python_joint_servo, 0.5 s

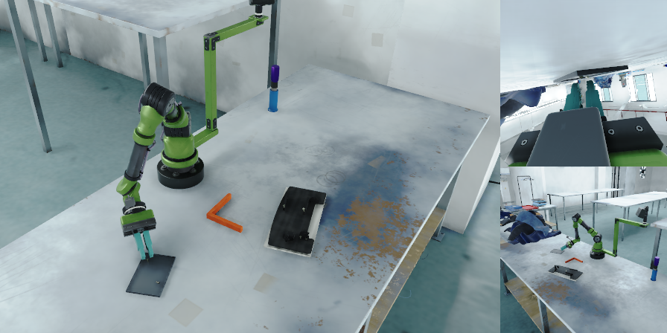R joints 54 44 -28 133 -26 -85 -137, 215 -378 32, 76 -45 -47, 51 86 0, 12. Camera 996 -1009 1005, -47 68 -56, 81 58 3
arm.servo_j([0.939, 0.760, -0.481, 2.329, -0.452, -1.475, -2.385])
arm.gripper.move(0.012)

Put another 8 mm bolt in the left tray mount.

arm.servo_j([0.949, 0.777, -0.475, 2.327, -0.443, -1.490, -2.391])
